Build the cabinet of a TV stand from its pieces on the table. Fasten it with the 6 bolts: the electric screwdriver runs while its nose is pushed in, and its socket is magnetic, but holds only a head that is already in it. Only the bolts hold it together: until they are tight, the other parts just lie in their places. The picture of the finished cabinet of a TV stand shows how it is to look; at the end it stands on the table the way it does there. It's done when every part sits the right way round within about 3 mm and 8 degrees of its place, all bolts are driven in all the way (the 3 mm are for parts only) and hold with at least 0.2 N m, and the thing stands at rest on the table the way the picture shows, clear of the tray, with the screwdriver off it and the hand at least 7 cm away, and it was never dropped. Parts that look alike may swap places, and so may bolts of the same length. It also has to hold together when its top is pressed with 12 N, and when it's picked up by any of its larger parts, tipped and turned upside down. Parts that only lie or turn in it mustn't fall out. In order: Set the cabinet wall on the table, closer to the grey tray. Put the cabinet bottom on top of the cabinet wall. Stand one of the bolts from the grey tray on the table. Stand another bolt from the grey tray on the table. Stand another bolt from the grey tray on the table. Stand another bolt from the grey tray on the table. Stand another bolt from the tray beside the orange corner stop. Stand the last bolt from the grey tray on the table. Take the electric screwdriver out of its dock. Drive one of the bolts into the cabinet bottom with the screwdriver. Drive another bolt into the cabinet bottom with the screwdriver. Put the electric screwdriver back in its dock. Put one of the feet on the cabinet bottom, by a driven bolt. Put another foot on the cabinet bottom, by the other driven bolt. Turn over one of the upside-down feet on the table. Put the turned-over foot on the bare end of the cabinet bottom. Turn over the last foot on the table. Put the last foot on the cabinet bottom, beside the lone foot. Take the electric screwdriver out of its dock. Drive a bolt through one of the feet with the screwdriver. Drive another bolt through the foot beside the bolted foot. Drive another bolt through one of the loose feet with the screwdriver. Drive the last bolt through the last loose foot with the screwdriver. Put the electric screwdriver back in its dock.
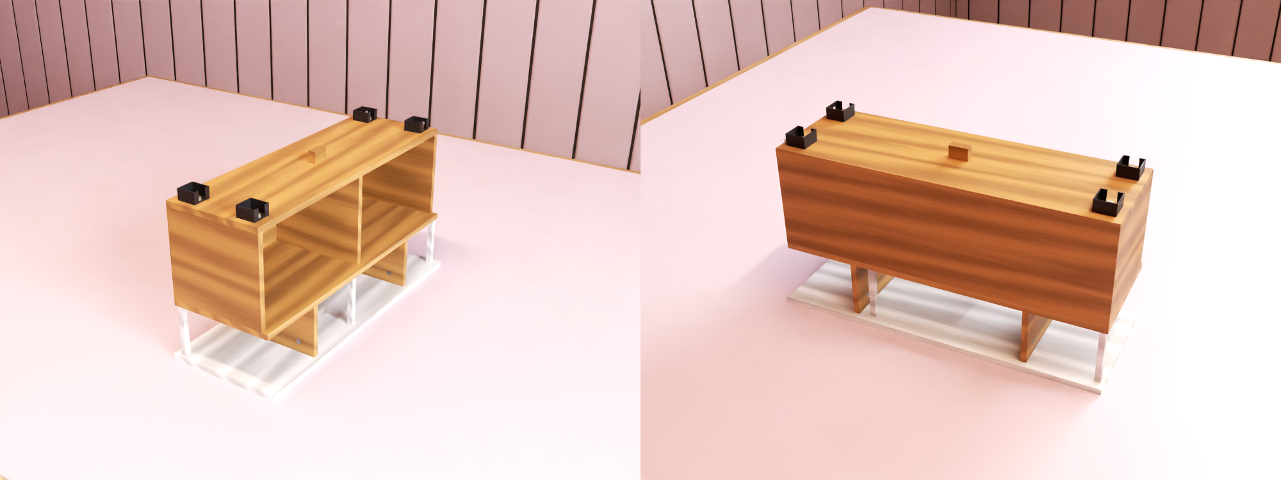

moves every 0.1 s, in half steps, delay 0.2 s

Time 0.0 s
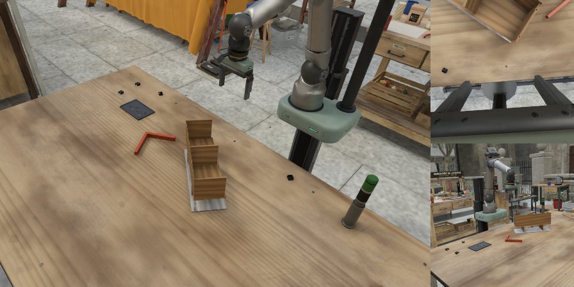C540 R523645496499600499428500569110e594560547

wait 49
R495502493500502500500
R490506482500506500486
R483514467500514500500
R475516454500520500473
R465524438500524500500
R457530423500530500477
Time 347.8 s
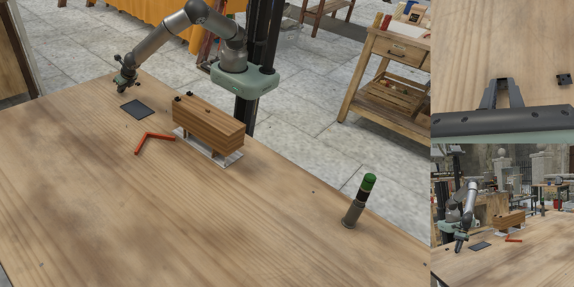C540 R391710594454583533558499582018e485602576

R500504498512500516500
R500504498505500507500
R500502500502500502500
R500502500
hold
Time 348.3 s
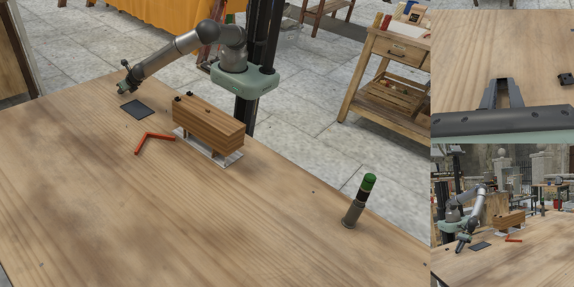C540 R391710594442570542558499581018e497616560

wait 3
R500502500
R500504500
R500504500
R500504500
R500504500
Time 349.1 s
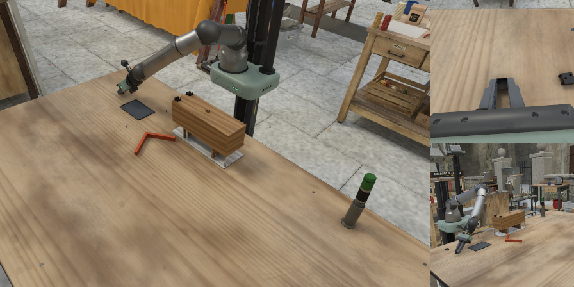C540 R391711594442570542558499581018e497617560

R500504500
R500506500
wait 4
R500506500500500498515
R500506500500500498512
hold
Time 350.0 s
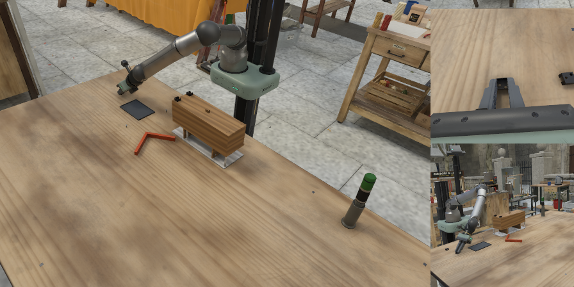C540 R391711594442569542558499581018e498618559

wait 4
R498504502500500500500
hold
hold
hold
R498502502
R498500502
R498496502
R500490502
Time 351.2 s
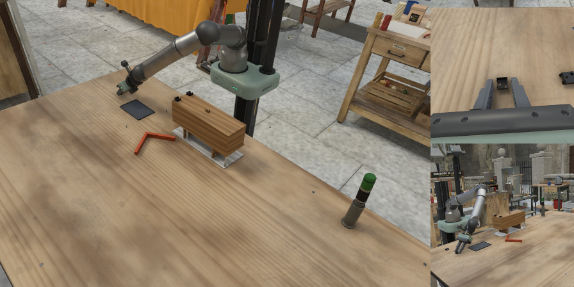C540 R391712594442570542558499582030e497618560

R500482500
R500478500496500497500
R500478500491500491500
R500480502487500482505
R500480502482500473500e451428572
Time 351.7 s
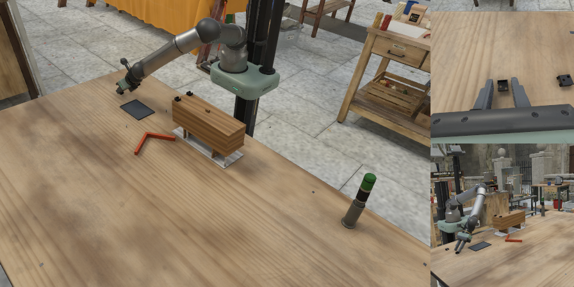C540 R391708594442571541558500582030e497614561

R500486502477500466500
R500494500470500457500
R500498500466500455500
R500500498468500457500
R501506496473500462503
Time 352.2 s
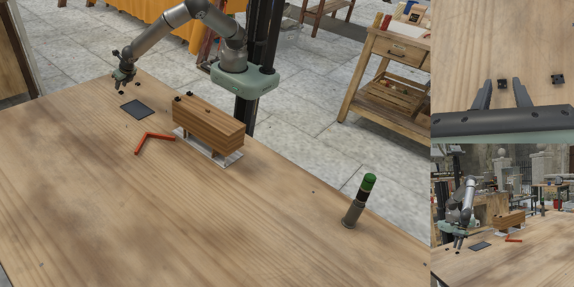C540 R391704594465590526558499581035e482596583

R500508498478500470500
R500510500483500479496
R500510500490500486500
R500508500495500493500
hold
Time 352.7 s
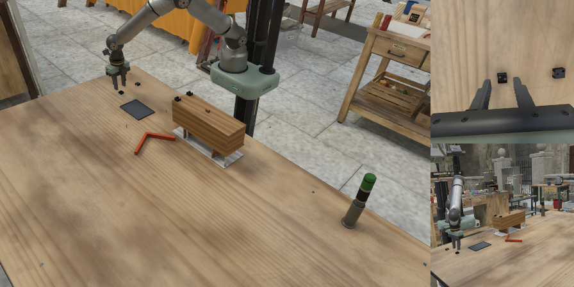C540 R391705594495600503558500582036e467596601

hold
hold
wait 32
R500508500
R500528498
R503542496
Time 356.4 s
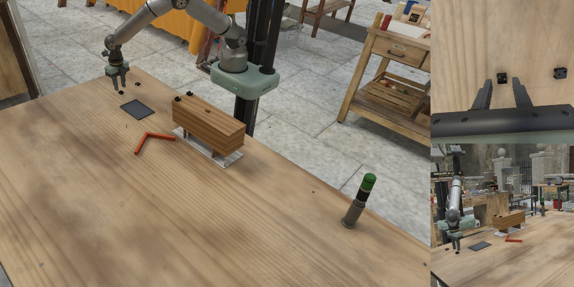C540 R391706594498600501558500582034e465597603

R502530498
R500510500
hold
R500500500
hold
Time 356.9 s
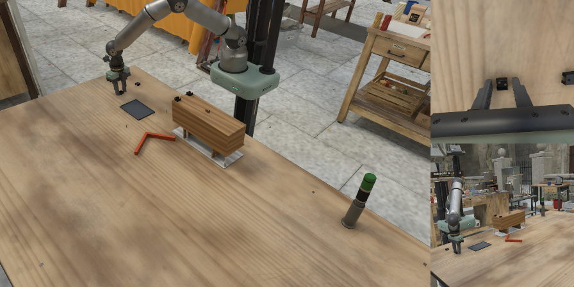C540 R391713594499600501558500582034e463600602

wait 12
R500502500498500498500
R500504500
R500506500
R500506500
hold
R500508500500502500497
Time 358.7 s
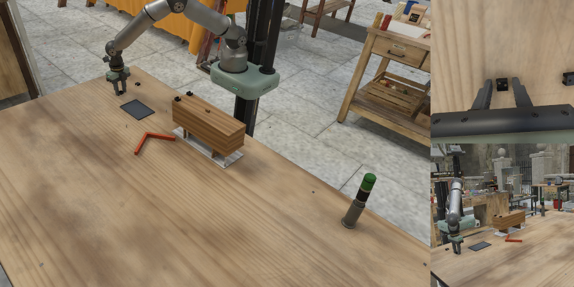C540 R391713594499600500558500582034e463601602

R500506500
R500506500500500500497
hold
R500504500500500500497
hold
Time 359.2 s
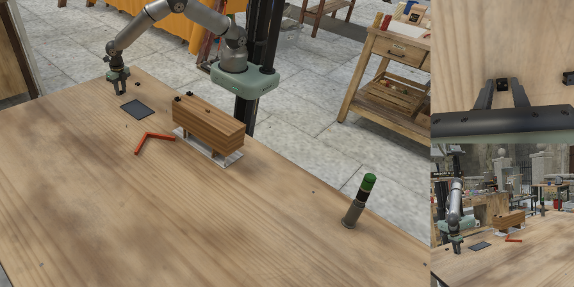C540 R391713594499600501558500581029e463601602

R500504500500500498497
hold
R500504500500500500497
hold
R500504500500500500497
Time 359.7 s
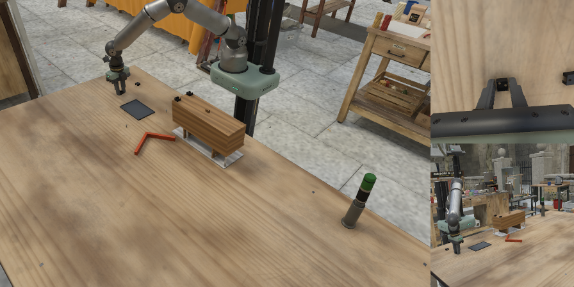C540 R391713594499600501558500581021e463601602

hold
R500504500500500500497
hold
hold
hold
R500506500
hold
R500504500
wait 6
Re494500511
hold
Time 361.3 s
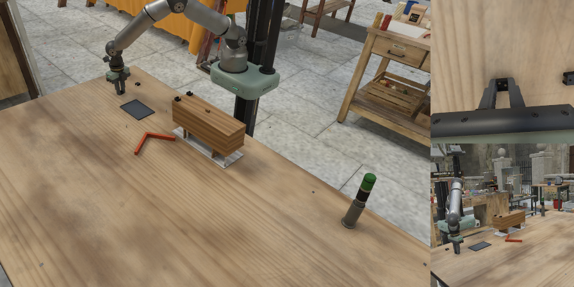C540 R391713594499600501558500581019e463601602

hold
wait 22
R500502500
R500496500
R500488500500498500500
R503474496500496500500
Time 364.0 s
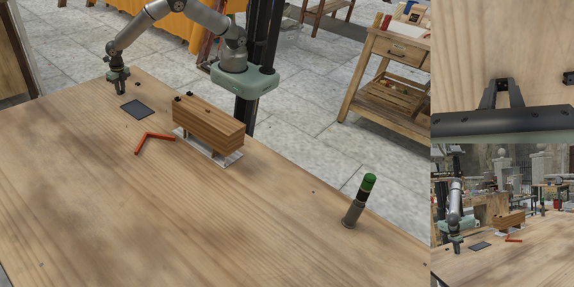C540 R391713594499600501558500581019e462600603

R509466491500494500500
R519458483500488498500
R528454474500480498500
R540454462500472500500
R554456449500466500500
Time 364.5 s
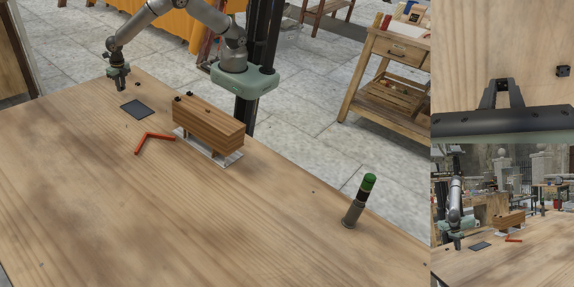C540 R393706592500600501554500584019e466595604

R563458441500460500500
R568462437500454500500
R568462435500454500500
R569462433502454498500
R568462435502454498500
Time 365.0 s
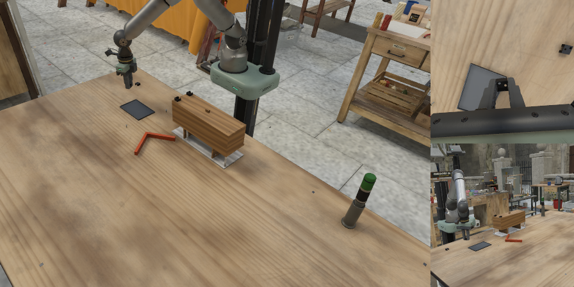C540 R406695580499600500526500597019e479584602

R568464435500454500500
R569464433498454500500
R569464433500454498500
R568464435500454498500
R570464436500454500500
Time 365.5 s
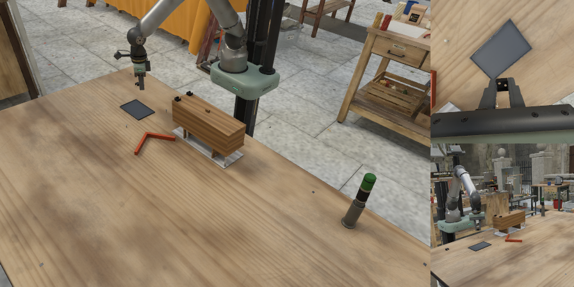C540 R428683559499600500476500597019e491576602

R570464436500454500500
R568464435500454500500
R568466435500454500500
R571466434500454500500
R571468434500454498500
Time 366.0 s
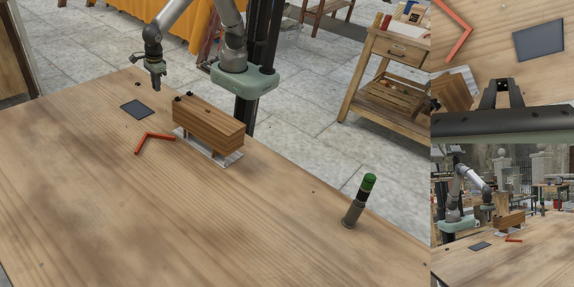C540 R447673541499600500436499577019e500572601

R571472434500454498500
R571480432500452500500
R573486432500452500500
R573494430500452500500
R573498430498452500500
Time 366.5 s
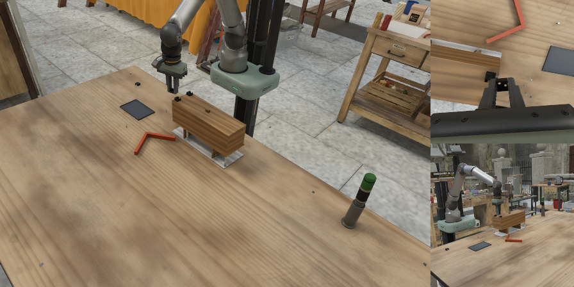C540 R467665522499600500409499541019e505572597

R573498430498450500500
R573498430500450500500
R573500430500450500500
R575500432500452500500
R573500432498452500500
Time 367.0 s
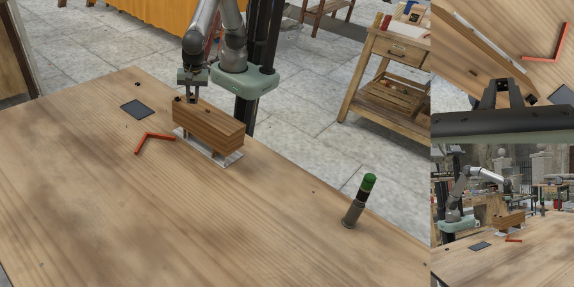C540 R488664503500600499400500494019e508578586

R573500430498450500500
R571502434500452500500
R566502435500456500500
R557504446500462500500
R547504458500470500500
